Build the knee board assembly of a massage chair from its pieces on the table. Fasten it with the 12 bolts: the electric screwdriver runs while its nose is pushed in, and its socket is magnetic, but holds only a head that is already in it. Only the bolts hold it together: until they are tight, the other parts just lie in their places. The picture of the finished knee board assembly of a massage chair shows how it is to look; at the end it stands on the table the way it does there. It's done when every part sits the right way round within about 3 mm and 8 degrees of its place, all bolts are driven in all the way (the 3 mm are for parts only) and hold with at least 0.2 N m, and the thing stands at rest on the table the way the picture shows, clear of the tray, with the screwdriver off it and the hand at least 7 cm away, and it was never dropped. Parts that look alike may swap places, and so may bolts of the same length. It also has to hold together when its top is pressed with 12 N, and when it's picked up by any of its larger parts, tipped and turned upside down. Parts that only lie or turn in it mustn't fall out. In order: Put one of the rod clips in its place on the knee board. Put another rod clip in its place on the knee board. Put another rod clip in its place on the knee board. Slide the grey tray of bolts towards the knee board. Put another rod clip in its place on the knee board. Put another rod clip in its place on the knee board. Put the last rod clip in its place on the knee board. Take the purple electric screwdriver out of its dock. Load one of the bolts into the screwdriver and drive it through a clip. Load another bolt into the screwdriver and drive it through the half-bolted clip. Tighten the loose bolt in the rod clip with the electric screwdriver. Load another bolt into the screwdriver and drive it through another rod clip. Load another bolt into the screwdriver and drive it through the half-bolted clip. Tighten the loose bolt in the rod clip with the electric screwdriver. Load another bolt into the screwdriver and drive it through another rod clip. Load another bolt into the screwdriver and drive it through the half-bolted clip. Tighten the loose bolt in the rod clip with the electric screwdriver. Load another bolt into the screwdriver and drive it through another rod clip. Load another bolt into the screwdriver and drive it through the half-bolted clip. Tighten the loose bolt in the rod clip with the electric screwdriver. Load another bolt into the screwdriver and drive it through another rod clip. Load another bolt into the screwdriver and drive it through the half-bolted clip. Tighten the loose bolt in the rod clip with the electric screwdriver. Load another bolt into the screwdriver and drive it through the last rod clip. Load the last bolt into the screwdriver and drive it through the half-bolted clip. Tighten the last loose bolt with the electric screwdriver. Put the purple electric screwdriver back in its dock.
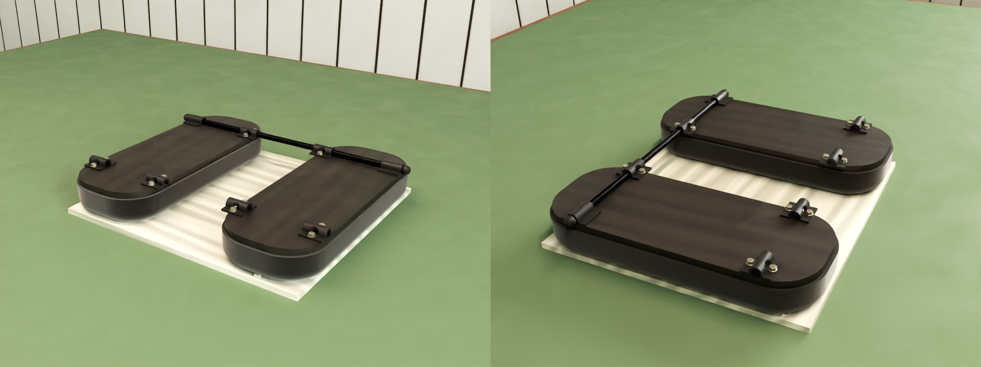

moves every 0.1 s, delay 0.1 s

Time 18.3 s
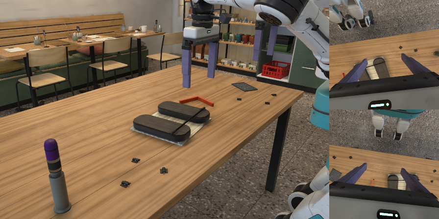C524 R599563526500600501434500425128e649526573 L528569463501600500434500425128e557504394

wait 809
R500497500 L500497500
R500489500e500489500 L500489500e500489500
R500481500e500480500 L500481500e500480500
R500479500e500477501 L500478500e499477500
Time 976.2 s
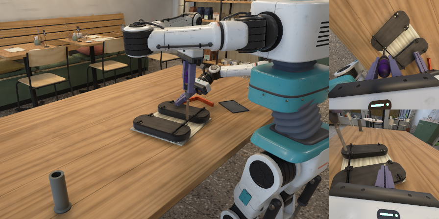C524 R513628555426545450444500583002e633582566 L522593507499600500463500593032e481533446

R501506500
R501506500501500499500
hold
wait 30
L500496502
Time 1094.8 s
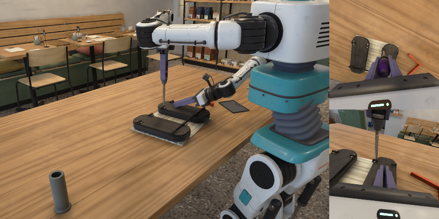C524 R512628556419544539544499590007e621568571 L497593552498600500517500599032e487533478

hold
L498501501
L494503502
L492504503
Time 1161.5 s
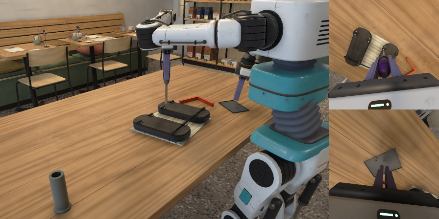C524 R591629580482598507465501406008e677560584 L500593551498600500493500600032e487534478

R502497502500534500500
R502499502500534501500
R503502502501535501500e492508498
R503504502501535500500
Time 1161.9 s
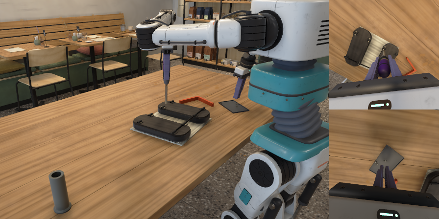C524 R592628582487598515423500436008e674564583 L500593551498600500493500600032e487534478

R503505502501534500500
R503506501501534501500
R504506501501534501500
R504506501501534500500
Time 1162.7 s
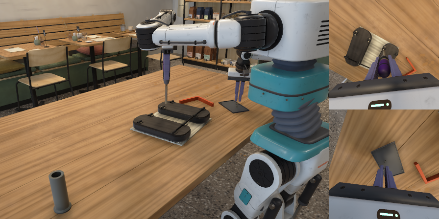C524 R595632583506597522403500525008e665573578 L500593551498600500493500600032e487534478

R501506498500514500500
R500508499501508500500
hold
R500502500500501500500
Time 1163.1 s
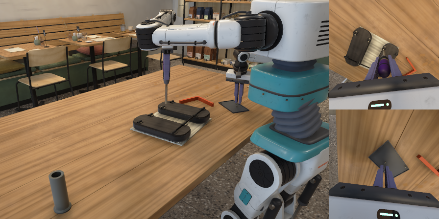C524 R595636582512597520412501548008e662576576 L500593551498600500493500600032e487534478

hold
hold
hold
hold
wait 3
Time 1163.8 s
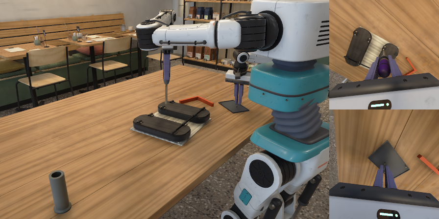C524 R595636582511597520412500548008e663576576 L500593551498600500493500600032e487534478

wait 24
R500505500500501500500
R500510500500502500500
R501511500
R501508501
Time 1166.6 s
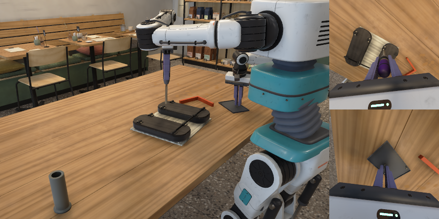C524 R595639582512597520413501550008e663577575 L500593551498600500493500600032e487534478

hold
R500501500
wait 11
R500501500500500500493
hold
hold
hold
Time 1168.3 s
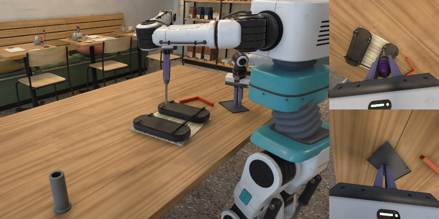C524 R596640582512597520413500549006e663578575 L500593551498600500493500600032e487534478

hold
hold
hold
hold
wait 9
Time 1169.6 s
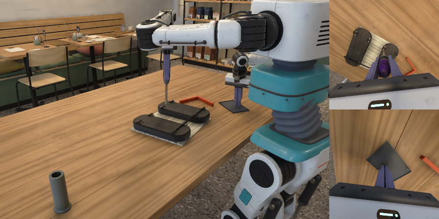C524 R595640582512597520413500549002e663578575 L500593551498600500493500600032e487534478

hold
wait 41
R500496499
R500487499
R498476499500492500500
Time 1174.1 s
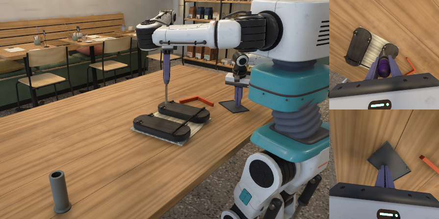C524 R595638582512597520413500549002e663578575 L500593551498600500493500600032e487534478

R496470497500481500500
R495472495500473500500e503483512
R494478494500469500500
R493484494500467499500
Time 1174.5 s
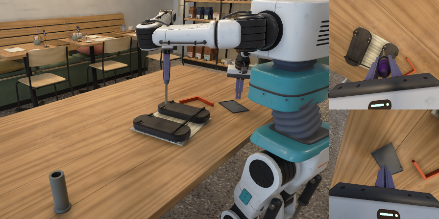C524 R593627581505597523402500521002e663573579 L500593551498600500493500600032e487534478

R492488494499467499500
R491489495499467500500
R491489494500466500500
R490490494500466500500
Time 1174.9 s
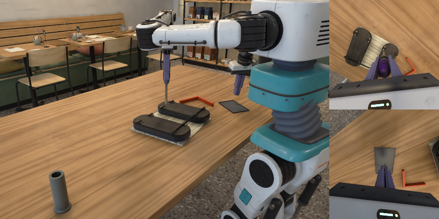C524 R589621578492597522407501464002e666566583 L500593551498600500493500600032e487534478

R489491494499467500500e505486507
R489492494499467500500
R488493494500466500500
R487494494500466501500
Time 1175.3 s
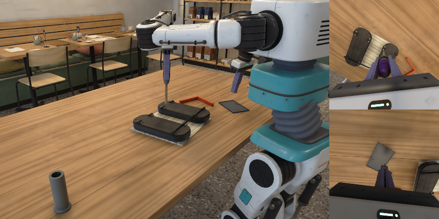C524 R584617575483597515436500423002e667561585 L500593551498600500493500600032e487534478

R486495494500466501500
R486495495500466500500
R485495494500466500500
R484495494500467500500
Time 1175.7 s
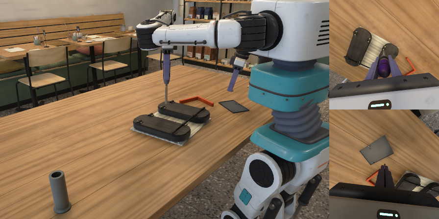C524 R578615572478597504482500402002e666557587 L500593551498600500493500600032e487534478

R484496494500467498500
R485497495501467495500
R485497495502467493500e465488504
R484497495504468491500
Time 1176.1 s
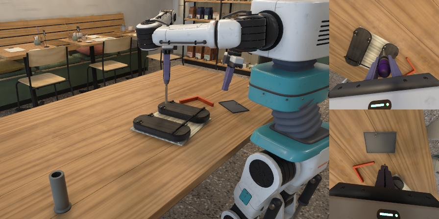C524 R571613569484599495532500405002e655554589 L500593551498600500493500600032e487534478

R484497495506469489500
R484497495508469489500
R484498495509469490500
R483498494510469492500
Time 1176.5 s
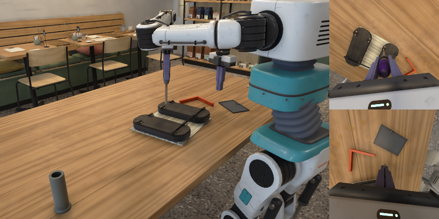C524 R564612567502600502571500430002e635549587 L500593551498600500493500600032e487534478

R482498494511469493500
R482499494512469494500
R482499493512469495500
R483499492512469496500
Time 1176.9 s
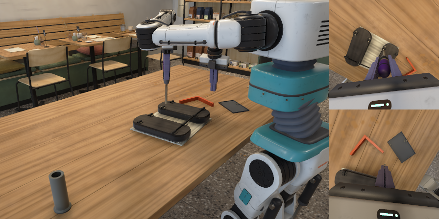C524 R556612564506597522596501471002e620544581 L500593551498600500493500600032e487534478

R483500491513469498500
R483500491513469500500e485488493
R483500491513469501500
R482501491512470503500
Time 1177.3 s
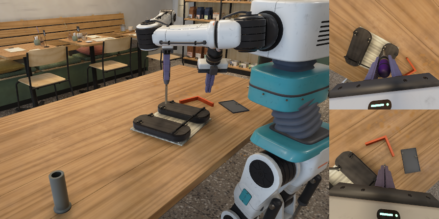C524 R549612560493591541598500518002e613539578 L500593551498600499493500600032e487534478

R482502490512470504500
R483502490512469505500
R484502490511469507500
R484502491509469508500
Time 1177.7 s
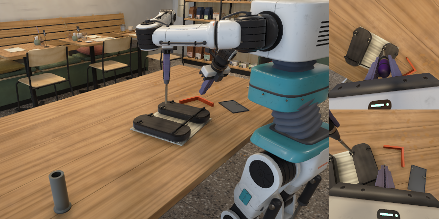C524 R543613556469582548583500555002e612537577 L500593551498600500493500600032e487534478

R484503491509469509500
R485503490508469511500
R486504489506469512500
R486505489505469512500
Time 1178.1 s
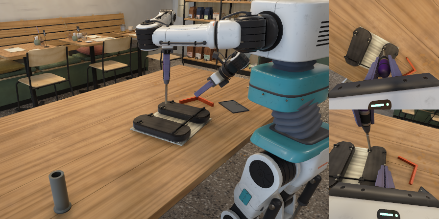C524 R535615552434568532544500590002e621536583 L500593551498600500493500600032e487534478

R486507489504469513500
R486510490503471515500
R486514490501474516500
R489520493500482512500
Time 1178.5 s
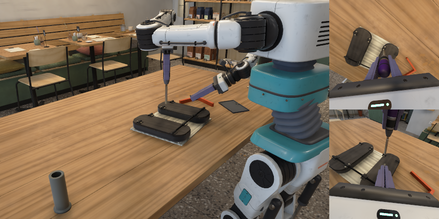C524 R529619547414550502502500600002e634545588 L500593551498600500493500600032e487534478

R494526497500491506500
R497524499500497503500
R499517500
R500510501500500500500
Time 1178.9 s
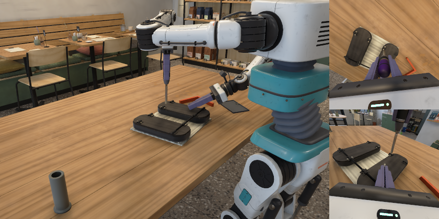C524 R527628546411544494493499600002e639557585 L500593551498600500493500600032e487534478

hold
hold
hold
hold
hold
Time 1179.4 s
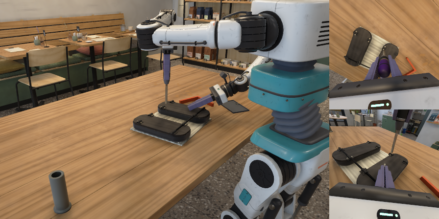C524 R527628546410544494492499600002e640557585 L500593551498600500493500600032e487534478

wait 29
L500499500
L504494499500499500500
L509488499500498500500
L522485497500495500500
L535485494500492499500
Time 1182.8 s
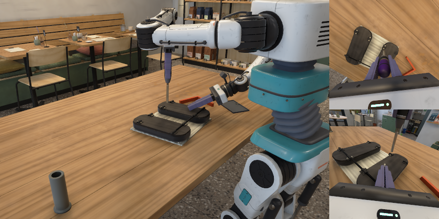C524 R527628546410544494492499600002e639557585 L502591551498600500492500600032e487534479

L541488493500491499500e503494507
L541493493499491500500
L537499494499493500500
L530504495500495499500
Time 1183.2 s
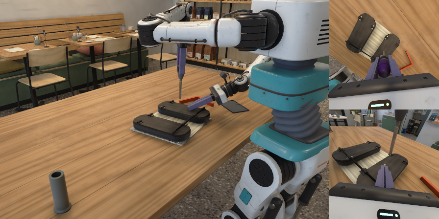C524 R527628546410544493492499600002e640557585 L519585548498600500479500598032e488531482

L519507497500496499500
L509508499
L503506500
hold
